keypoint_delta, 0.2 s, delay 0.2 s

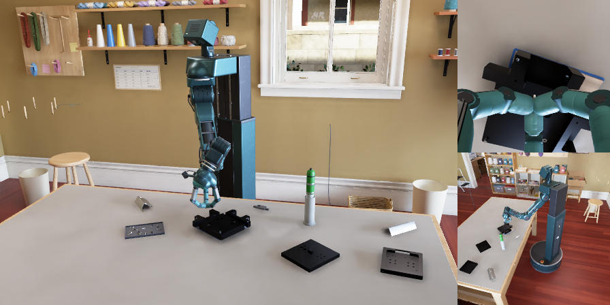R -106 709 1525, -1 100 1, 85 0 53, 0, tips 0 -9 136, 7 4 136, -7 4 137. Base. Camera 1548, -1 30 95, 100 3 0

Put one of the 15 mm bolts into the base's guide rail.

R559509494503499496499499502t500503498i499500499m502499499 B500500500
